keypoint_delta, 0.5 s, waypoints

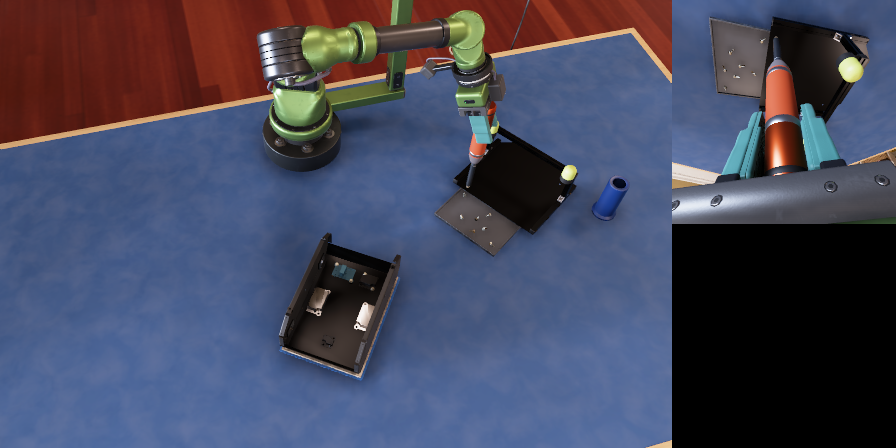R 281 903 846, 33 94 -13, 35 1 94, 35. Camera 1086, 0 82 57, 100 0 0

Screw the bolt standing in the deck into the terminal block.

R500503500512501532488501468
